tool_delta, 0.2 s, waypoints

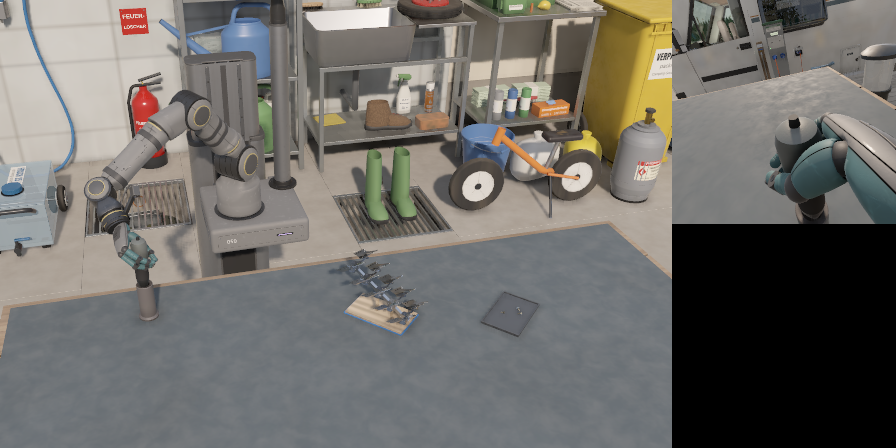R -414 921 1347, 80 58 -12, -20 8 -98, 1, tips 13 30 103, 17 46 104, 3 43 104. Base. Camera 1843, 1 52 86, 100 -1 0

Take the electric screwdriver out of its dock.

R528498480500500500499t501505499i500497499m501501500
